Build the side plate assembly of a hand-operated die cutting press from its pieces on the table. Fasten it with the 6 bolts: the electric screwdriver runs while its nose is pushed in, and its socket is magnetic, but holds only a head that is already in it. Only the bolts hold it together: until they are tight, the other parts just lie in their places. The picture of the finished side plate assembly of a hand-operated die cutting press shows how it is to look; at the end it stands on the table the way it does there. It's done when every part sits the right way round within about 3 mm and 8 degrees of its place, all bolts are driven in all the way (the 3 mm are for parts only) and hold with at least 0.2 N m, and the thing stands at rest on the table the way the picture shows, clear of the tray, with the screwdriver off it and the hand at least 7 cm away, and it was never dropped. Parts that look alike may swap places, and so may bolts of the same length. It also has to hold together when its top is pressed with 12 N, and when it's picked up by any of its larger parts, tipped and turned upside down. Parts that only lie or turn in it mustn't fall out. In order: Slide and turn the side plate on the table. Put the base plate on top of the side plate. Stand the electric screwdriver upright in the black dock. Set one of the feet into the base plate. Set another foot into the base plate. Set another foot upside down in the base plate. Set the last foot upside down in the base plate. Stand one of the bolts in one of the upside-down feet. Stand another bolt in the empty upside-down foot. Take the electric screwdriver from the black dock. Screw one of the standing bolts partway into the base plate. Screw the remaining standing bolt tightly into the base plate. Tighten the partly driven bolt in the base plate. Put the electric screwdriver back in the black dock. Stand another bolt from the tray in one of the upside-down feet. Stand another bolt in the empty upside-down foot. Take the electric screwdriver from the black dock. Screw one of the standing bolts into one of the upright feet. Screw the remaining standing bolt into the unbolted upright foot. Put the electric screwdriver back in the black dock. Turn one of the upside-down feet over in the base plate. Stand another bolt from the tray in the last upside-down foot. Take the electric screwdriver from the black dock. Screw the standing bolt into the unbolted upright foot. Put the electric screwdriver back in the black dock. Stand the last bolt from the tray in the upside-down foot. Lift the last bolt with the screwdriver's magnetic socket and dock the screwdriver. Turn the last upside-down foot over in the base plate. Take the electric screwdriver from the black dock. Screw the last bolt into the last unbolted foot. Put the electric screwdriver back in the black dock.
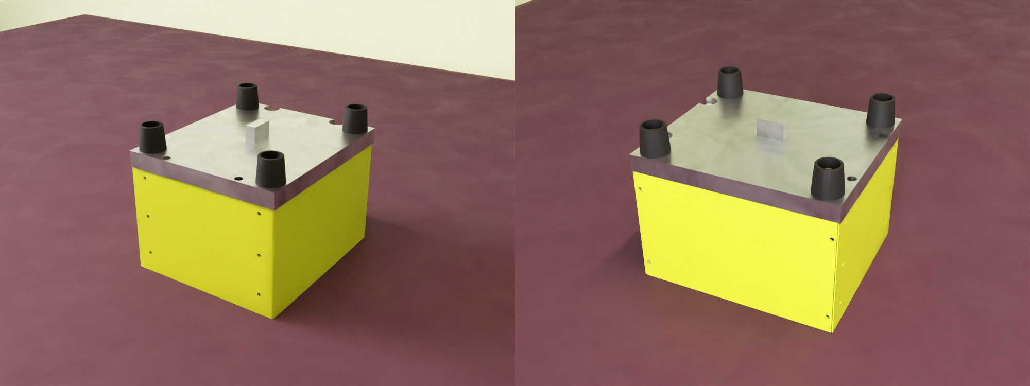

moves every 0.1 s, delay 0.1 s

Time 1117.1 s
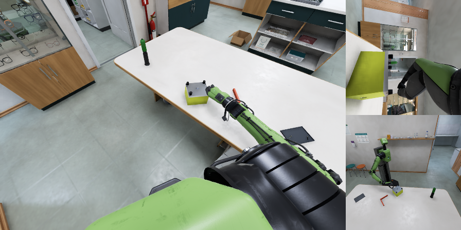C556 R556638389497532595412455513006t515532624i516559626m507545563r490543556e598609275 E478556

R498504499510501485500
R499504499510501485500
R499504500509501485500
R499504500509502484500
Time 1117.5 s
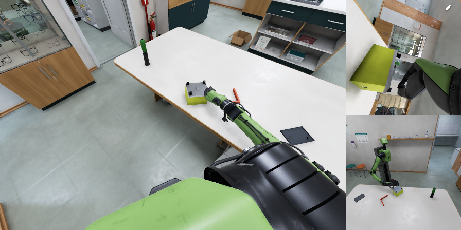C556 R556639389504518598404474509006t515532624i516559626m507545563r490543556e596612273 E478556

R499503500509502485500
R499503500509501486500
R500503499507501489500
R500503499505501492500
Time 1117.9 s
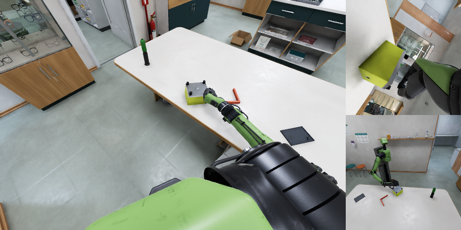C556 R556640389509503600401494509006t515532624i516559626m507545563r490543556e594614272 E478556

R500502500503501495500
hold
R500499500500500500500t502510497
hold
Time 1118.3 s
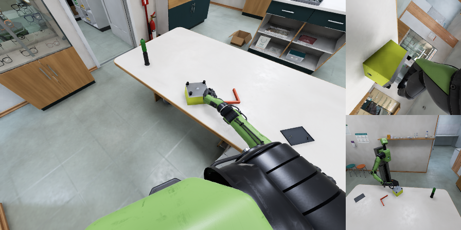C556 R556641389510499600400500510006t515532624i516559626m507545563r490543556e593615272 E478556

hold
hold
Rt501509498
hold
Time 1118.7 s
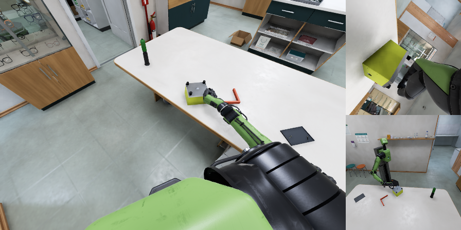C556 R556641389510499600400500510005t516532624i516559626m507545563r490543556e593615272 E478556

hold
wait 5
Rt500509497
hold
hold
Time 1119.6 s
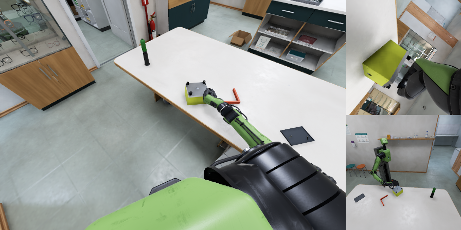C556 R556641389510499600400500510005t515532624i516559626m507545563r490543556e593615272 E478556

hold
Rt501509498
hold
hold
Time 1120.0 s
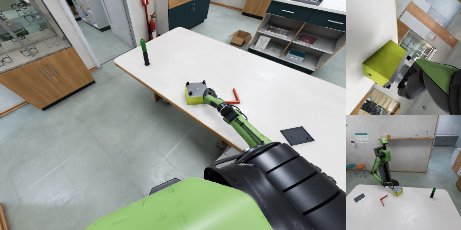C556 R556641389510499600400500510005t515532624i516559626m507545563r490543556e593615272 E478556

hold
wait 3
R499501500
R498504499500501500500
R498507499
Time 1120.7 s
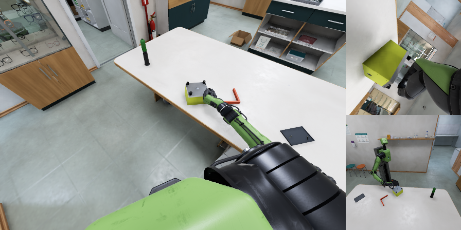C556 R556641389510499600400500510006t515532624i516559626m507545563r490543556e593615272 E478556

R498510499500502500500
R498510499500502500500
R499508499
R500505499500501500500
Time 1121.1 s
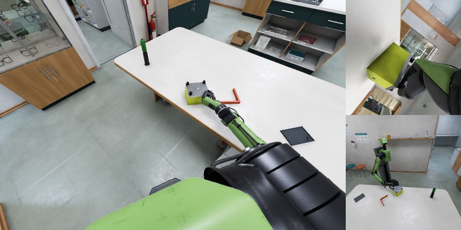C556 R555645389512499599401500512006t515532624i516559626m507545563r490543556e590618271 E478556

R500503500
R499502500
hold
hold
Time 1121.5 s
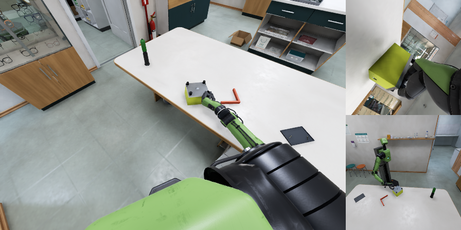C556 R555646389513499599401500513006t514532624i516559626m507545563r490543556e589619271 E478556

hold
R500501500
Rt501507498i501493498
Rt500502499i500498499
Rt500499500i500501500
Rt500498500i500502500
Rt500497500i499503500
Rt500496500i499504500
Rt501495500i500510500m500498503r500498504
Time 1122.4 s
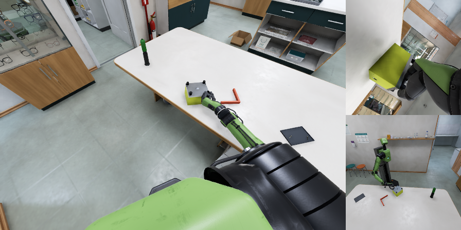C556 R555646389513499599401499513010t514528624i515562625m507545563r490543556e588619271 E478556

Ri500510500m500499504r500497506
Ri500509500m500499507r500498508
Rm500500506
Rm500500506r500500504
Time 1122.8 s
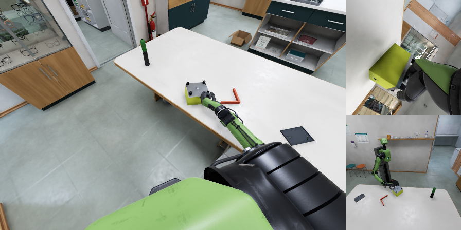C556 R555646389513499599401499513018t515524624i515572625m507543569r490540563e588619271 E478556

R499498500m500500502
R499495500i500500499m500500502
R500490501500498500500i500499500m500500502
R501486500500497500500i500497500
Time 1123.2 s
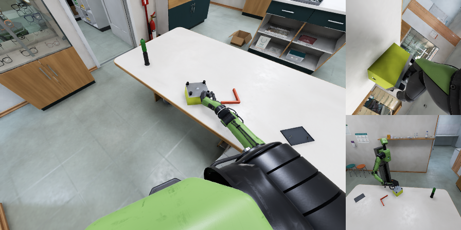C556 R555645389512500599401500512019t515524624i515573625m507543573r490540566e589618271 E478556

R502482496500495500500i500497500
R501479492501492500500i500497500
R501477489501489500500
R500479488500487500500
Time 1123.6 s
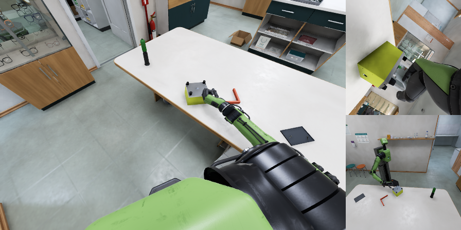C556 R555637387503499600400500503018t515524624i515570625m507543574r490540566e596612271 E478556

R500484489500489500500
R500490493500493500500
R499494497500496500500
hold
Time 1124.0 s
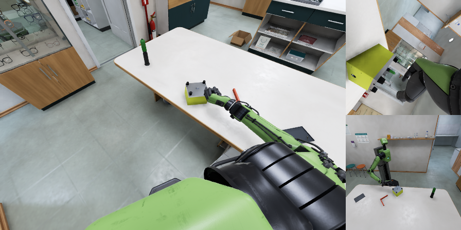C556 R554631383489500599401500489018t515524624i515570625m507543574r490540566e603603272 E478556

hold
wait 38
Rt500502499i500498500
Rt502510494i500493501
Rt504520478i501487501
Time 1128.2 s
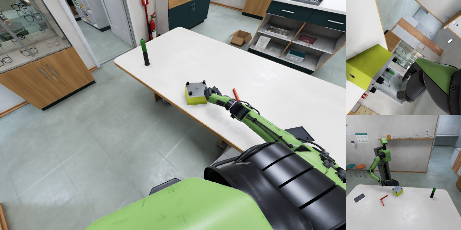C556 R554631383488499599401500488016t515525624i515569625m507543574r490540566e604603272 E478556

Rt505518464i502482499
Rt504509465i502483497
Rt502499480i501492498
Rt501498491i500498500
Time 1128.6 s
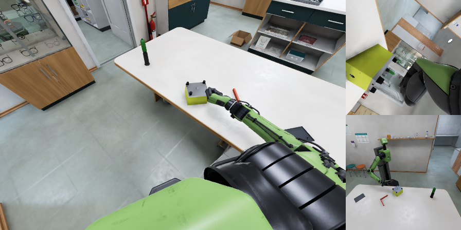C556 R554631383488499599401500488000t521546586i517549625m507543574r490540566e604603272 E478556

Ri500499500
Ri500499500
Rt500500499
hold
hold
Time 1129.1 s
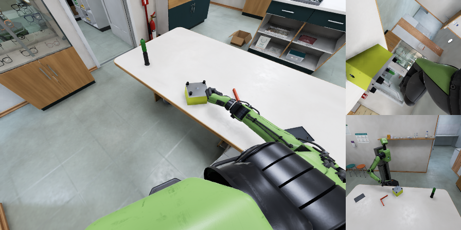C556 R554631383488499599401500488000t521544581i517548625m507543574r490540566e604603272 E478556

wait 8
R501501500 B500500496
R505502501 B501500486
R513505503500501499500 B502500472
R521508504 B504500459
R526510504499501499500 B504500448
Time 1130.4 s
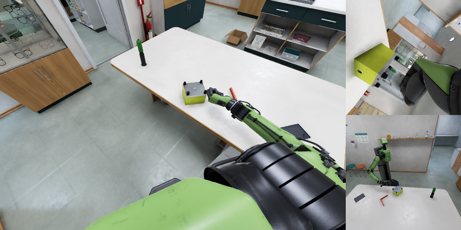C556 R557632383489500599401500489000t521544581i517548625m507543574r490540566e604602273 E478556

R527510503499501499500 B505500439
R526509502 B505500431
R522507501500501500500 B506500426
R517506501 B506500423
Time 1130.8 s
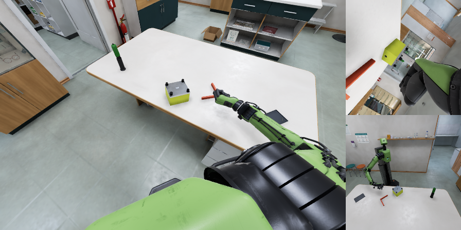C556 R568636384490501600400501490000t521544581i517548625m507543574r490540566e605601274 E478556

R512504500500501500500 B507500423
R506502500 B506500424
R499500500 B506500429
R493498500 B505500435
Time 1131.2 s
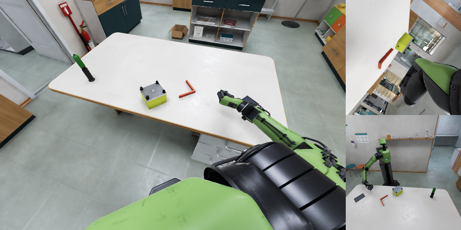C556 R574638384491501600400501491000t521544581i517548625m507543574r490540566e605601274 E478556

R487496500 B505500444
R481494500500500500500 B504500454
R477492499 B503500466
R474491498501499500500 B502500480
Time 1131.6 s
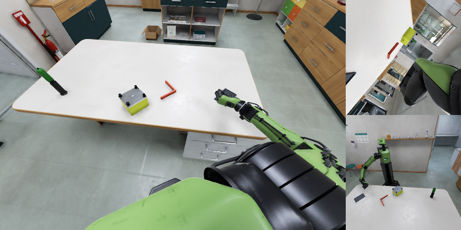C556 R569636385491501600400501491000t521544581i517548625m507543574r490540566e604601274 E478556

R472489496501498501500 B501500492
R473490496
R479492496500499501500
R488495497
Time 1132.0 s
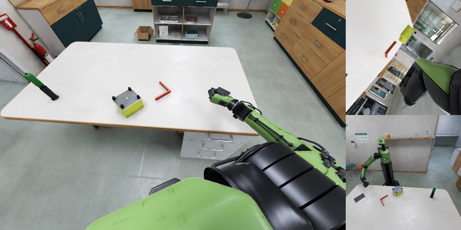C556 R558632383489500599401500489000t521544581i517548625m507543574r490540566e604602273 E478556

R495497498
hold
hold
hold
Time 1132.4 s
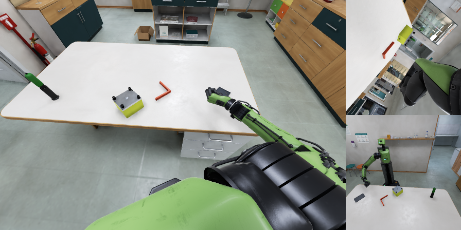C556 R554631383489500599401500489000t521544581i517548625m507543574r490540566e604603272 E478556

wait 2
R500500500
R501501502499501501500
R503502505497503502500
R507503510494506503500
R511505515492509504500
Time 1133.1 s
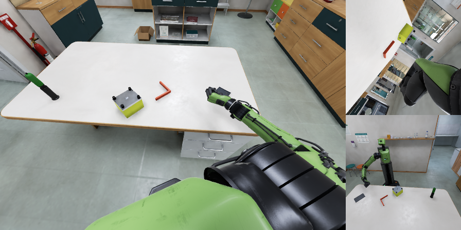C556 R555632384492503600400498492000t521544581i517548625m507543574r490540566e604603273 E478556

R513506517491511506500
R515507517490512507500
R516508516489513508500
R515508515490513509500
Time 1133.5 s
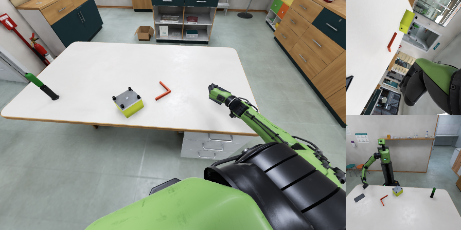C556 R562635391507517598401488509000t521544581i517548625m507543574r490540566e602604275 E478556

R514507514490513509500
R513507513490513509500
R512506512491513509500
R513507511492513509500
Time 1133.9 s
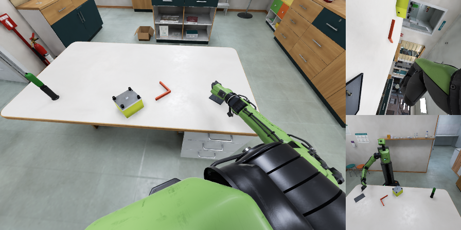C556 R569639397522533592407478530000t521544581i517548625m507543574r490540566e599606277 E478556

R513506510492513509500
R512506509492513510500
R511506508492514510500
R511508507493514510500
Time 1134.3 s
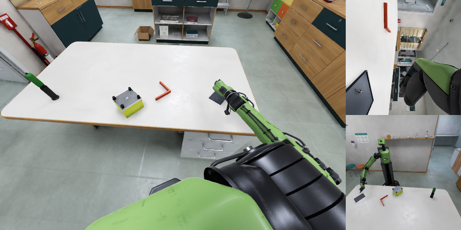C556 R575642400533547582419470551000t521544581i517548625m507543574r490540566e597608280 E478556

R510508506493513510500
R510507505494513510500
R510506504494513510500
R510506504494514511500
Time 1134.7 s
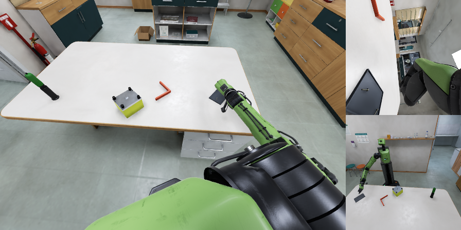C556 R580646402540561569436465568000t521544581i517548625m507543574r490540566e594610282 E478556

R509505503494514511500
R509505503495514510500
R509505502495514510500
R508505501495514511500
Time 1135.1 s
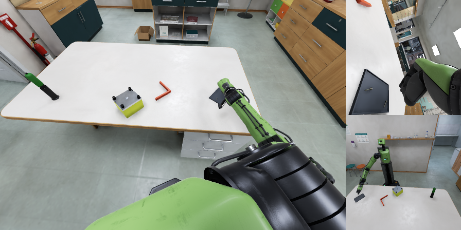C556 R584649403542572555457463582000t521544581i517548625m507543574r490540566e591611285 E478556

R507505501496514511500
R507505501496514510500
R506505500496514510500
R505504499496514510500
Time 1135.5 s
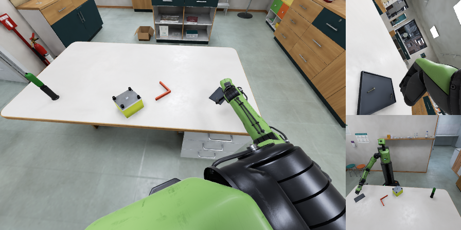C556 R588652403540582541482463591000t521544581i517548625m507543574r490540566e588612288 E478556

R504503499497515510500
R504503499497515510500
R504503499497515510500
R503503498497515510500
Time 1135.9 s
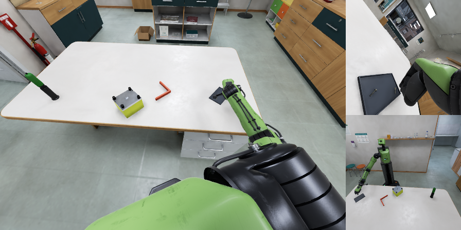C556 R589654402534590529508467594000t521544581i517548625m507543574r490540566e585612291 E478556

R502503497497515509500
R501502496497515509500
R501502496497515509500
R500501496497516509500
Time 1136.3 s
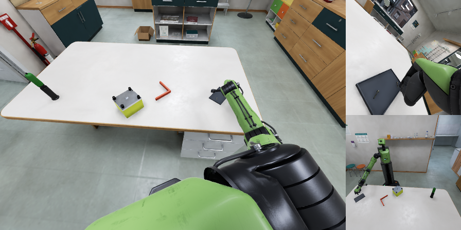C556 R590656400526595518533474591000t521544581i517548625m507543574r490540566e582612295 E478556

R499501495497516509500
R498501494498516508500
R498501494498516508500
R498500494498516508500
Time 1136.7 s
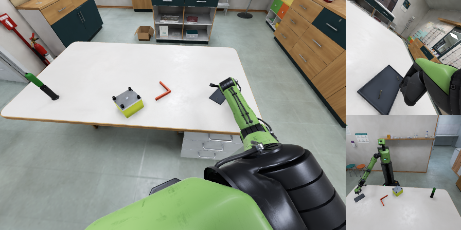C556 R589657397517598509556483581000t521544581i517548625m507543574r490540566e579612298 E478556

R497500494497516508500
R496500494497516507500
R496500493498516507500
R496499493498515506500
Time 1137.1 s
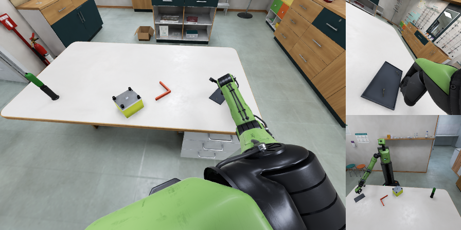C556 R587657395507600503575493565000t521544581i517548625m507543574r490540566e575612302 E478556

R496499494498511504500
R497499497498507503500
R498500498499504501500
hold
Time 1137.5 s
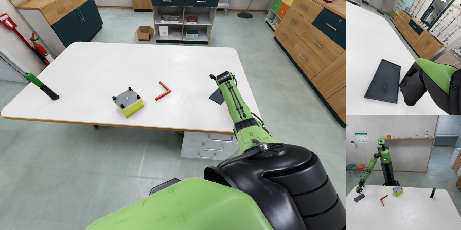C556 R586657392501600500585499553000t521544581i517548625m507543574r490540566e573611304 E478556

R500500500500500500500
hold
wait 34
R499501500
R498503502500500501500
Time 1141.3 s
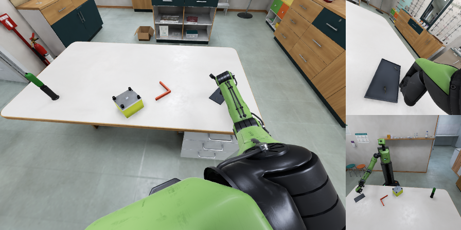C556 R586657392501600500585499553000t521544581i517548625m507543574r490540566e573611304 E478556

R494506505500500502500
R491508507500499503500
R489509509501498503500
R488510510501498504500
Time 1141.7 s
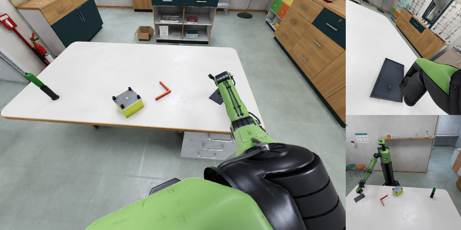C556 R583660395497600500584502554000t521544581i517548625m507543574r490540566e570611306 E478556

R489510510500499504500
R490511508500499503500
R492509506501499502500
R496508504501499502500
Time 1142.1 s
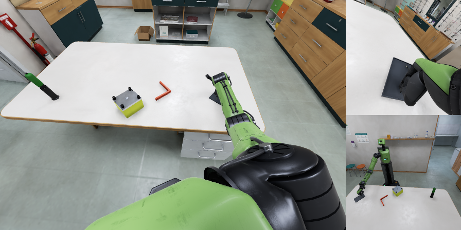C556 R578664398492600500583506555000t521544581i517548625m507543574r490540566e565610309 E478556

R499505502
R500505501
R501503500
R502502499
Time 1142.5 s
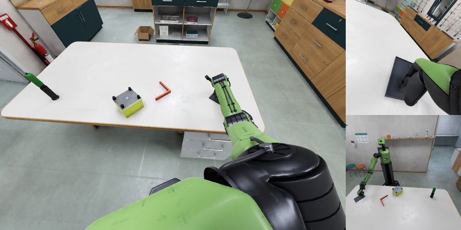C556 R577667400491600501583507556000t521544581i517548625m507543574r490540566e564610310 E478556

R504501498
R505500498500500499500
R505500499
R505499499
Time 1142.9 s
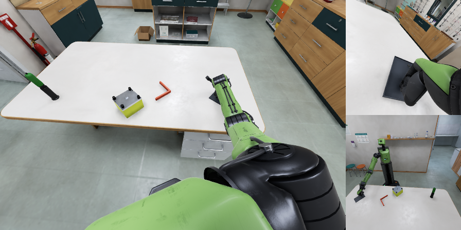C556 R579667399492600501583506556000t521544581i517548625m507543574r490540566e565610310 E478556

R505499498500501499500
R505500497
R505500497
R504499497500500499500
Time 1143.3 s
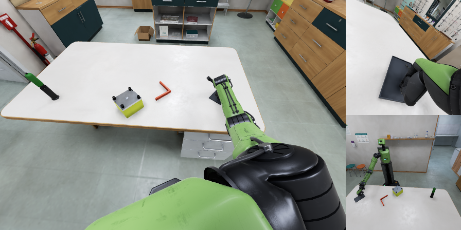C556 R581667398493600501583505555000t521544581i517548625m507543574r490540566e566610309 E478556

R504499496
R504500496500500499500
R504500496500501499500
R503500496
